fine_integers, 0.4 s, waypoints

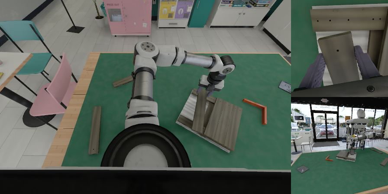R 633 -353 102, 0 0 -100, -36 -93 0, 51. Base. Camera 239 0 675, 53 0 -85, 1 -100 0
63349,-35254,10200,30840,-5780,89,5091,0,0,0

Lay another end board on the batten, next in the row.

63547,-41005,8395,30373,-7711,123,4095,0,-19,0
